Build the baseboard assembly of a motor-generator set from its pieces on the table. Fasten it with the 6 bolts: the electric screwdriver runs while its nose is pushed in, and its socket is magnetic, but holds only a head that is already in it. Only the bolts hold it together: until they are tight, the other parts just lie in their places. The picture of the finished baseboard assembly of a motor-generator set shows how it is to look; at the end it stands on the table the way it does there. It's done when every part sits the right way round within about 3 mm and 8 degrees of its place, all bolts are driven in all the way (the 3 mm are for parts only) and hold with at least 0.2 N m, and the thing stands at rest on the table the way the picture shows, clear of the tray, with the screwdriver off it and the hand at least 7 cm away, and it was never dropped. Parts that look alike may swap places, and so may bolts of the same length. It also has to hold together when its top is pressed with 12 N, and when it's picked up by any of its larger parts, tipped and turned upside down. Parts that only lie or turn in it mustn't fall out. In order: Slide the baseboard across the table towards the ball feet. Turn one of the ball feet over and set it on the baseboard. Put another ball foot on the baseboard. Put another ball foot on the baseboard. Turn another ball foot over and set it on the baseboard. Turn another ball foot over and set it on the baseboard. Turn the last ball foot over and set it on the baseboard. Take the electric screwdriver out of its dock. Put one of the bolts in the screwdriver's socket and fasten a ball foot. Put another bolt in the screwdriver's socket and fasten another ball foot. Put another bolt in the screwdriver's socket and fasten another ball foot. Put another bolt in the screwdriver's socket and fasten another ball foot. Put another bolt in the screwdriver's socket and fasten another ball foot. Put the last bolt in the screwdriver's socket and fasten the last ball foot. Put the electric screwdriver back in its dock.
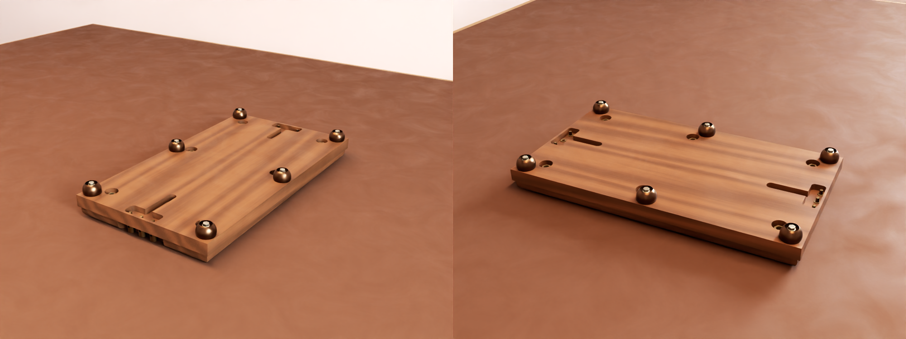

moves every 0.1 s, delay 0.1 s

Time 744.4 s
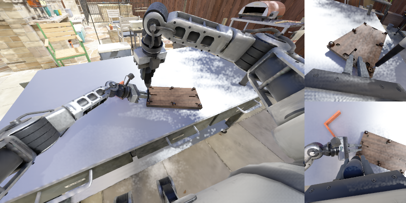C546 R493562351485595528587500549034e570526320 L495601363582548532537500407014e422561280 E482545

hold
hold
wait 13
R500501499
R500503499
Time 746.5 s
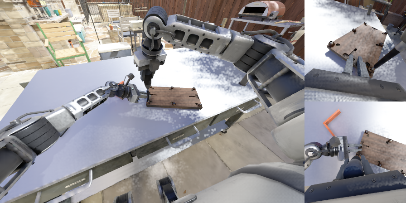C546 R493564351485595528587500549034e570527320 L495601363582548532537500407014e422561280 E482545

R500504500
R500499500
hold
hold
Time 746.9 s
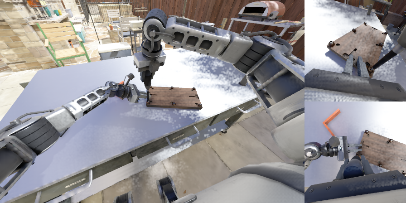C546 R493565351485595528587500549034e570527320 L495601363582548532537500407014e423561280 E482545

hold
hold
hold
hold
hold
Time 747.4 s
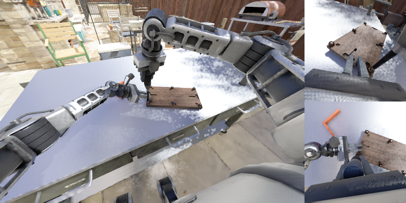C546 R492565351485595528587500549034e570527320 L495601363582548532537500407014e422561280 E482545

hold
hold
hold
hold
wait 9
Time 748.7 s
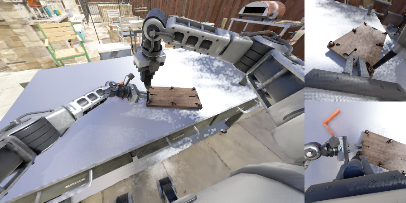C546 R492565351485595528587500549034e570527320 L495601363582548532537500407014e422561280 E482545

hold
hold
hold
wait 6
R500500500
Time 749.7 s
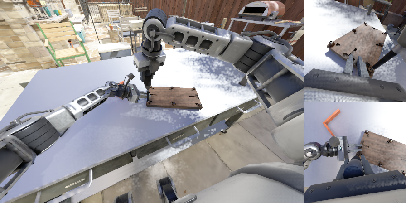C546 R492565351485595528587500549034e570527320 L495601363582548532537500407014e422561280 E482545

hold
R500501501
hold
R499500501
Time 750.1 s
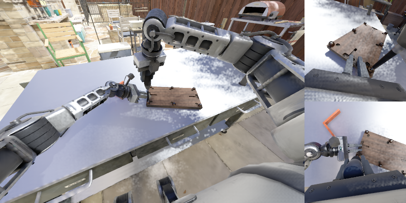C545 R492565351485595528587500549034e570527320 L495601363581548532537500407014e422561280 E482545

hold
hold
R499500500
R500500499
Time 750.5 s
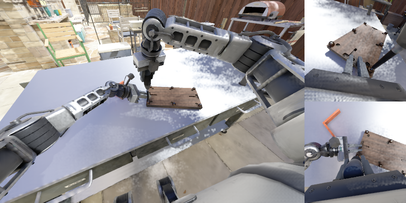C545 R492565351485595527587500549034e569527320 L495601363582548532537500407014e423561280 E482545

hold
R501499499
R502499500
R501500501
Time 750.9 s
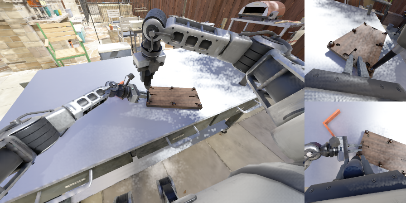C546 R492565351485595528587500549034e570527320 L495601363582548532537500407014e422561280 E482545

R500500502
R499500502
R499499501
R498499500
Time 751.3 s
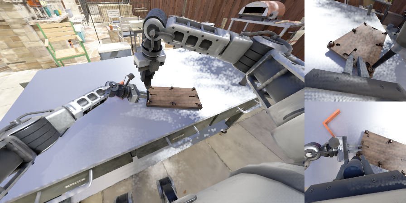C545 R493565351485595527587500549034e570527320 L495601363581548532537500407014e423561280 E482545

R498500499
R499499498
R500499498
R502499498
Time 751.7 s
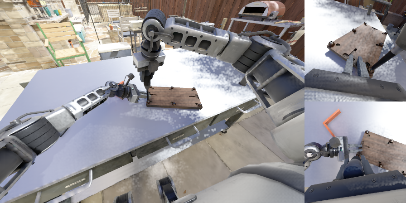C546 R492565351485595528587500549034e569527320 L495601363582548532537500407014e422561280 E482545

R503500499
R503500500
R501500501
R499500501
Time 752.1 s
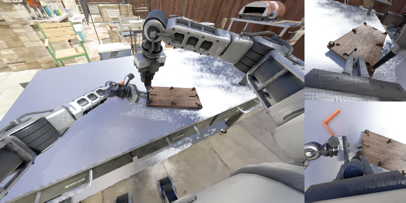C546 R493565351485595528587500549034e570528320 L495601363582548532537500407014e422561280 E482545

R498500501
R499500500
hold
R500500500
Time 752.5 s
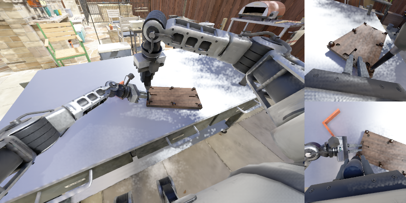C546 R492566351485595528587500549034e570528320 L495601363582548532537500407014e422561280 E482545

hold
hold
hold
Re498508501
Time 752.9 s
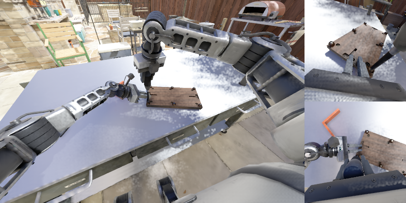C546 R492566351485595528587500549034e570528320 L495601363582548532537500407014e422561280 E482545

hold
hold
R500498499
R501498498
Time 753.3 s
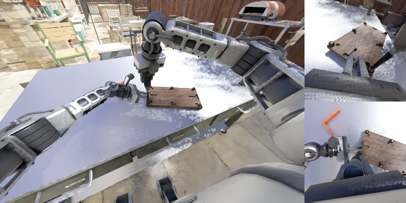C546 R492566351485595528587500549034e569530320 L495601363582548532537500407014e423561280 E482545

R501498498
R501498498
R501498498
hold
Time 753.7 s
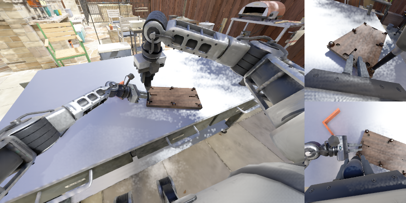C546 R493566350485595528587500549034e570530320 L495601363582548532537500407014e423561280 E482545

R500500500
R500502500
R500503499
R501503499
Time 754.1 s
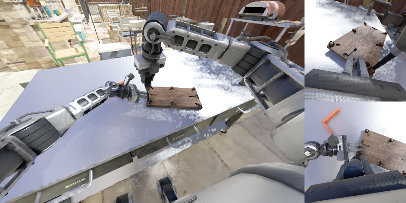C546 R493567350485595528587500549034e570530320 L495601363582548532537500407014e423561280 E482545

R500502500
R499502500
R500499500
hold
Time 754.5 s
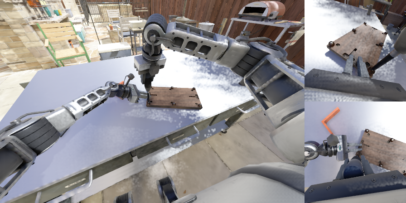C545 R493567350485595528587500549034e570531320 L495601363581548532537500407014e423561280 E482545

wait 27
R500500500
hold
R499501501
hold
hold
